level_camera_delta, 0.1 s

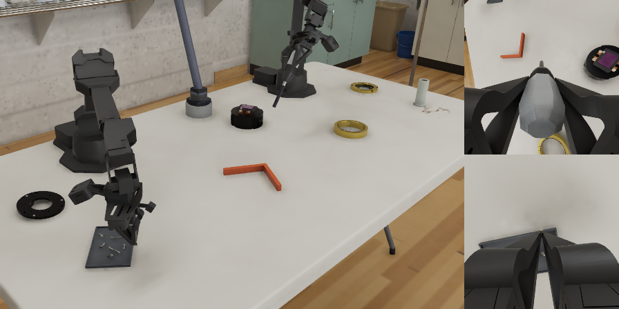R -205 651 871, 4 100 -1, -6 -1 -100, 2. L 200 452 1535, -40 81 -43, -28 33 90, 33. Camera 703, 1 45 89, 100 -2 0

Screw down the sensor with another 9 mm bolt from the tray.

R536496518501493495498 L500500500500500500496
